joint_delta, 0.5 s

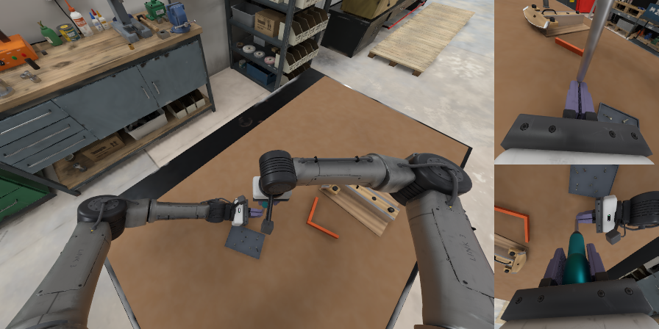R joints 79 29 -85 123 82 -95 93, 390 -62 272, 1 1 -100, -1 100 1, 34. L joints 58 29 -110 96 22 15 -151, 391 -46 77, 0 -96 -27, -100 0 1, 2. Torso joints 387. Base. Head 0 60. Camera 227 0 759, 50 0 -87, 0 -100 0

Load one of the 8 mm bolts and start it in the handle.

R502497501501502498504466 L500501501501500502500498 B500500500
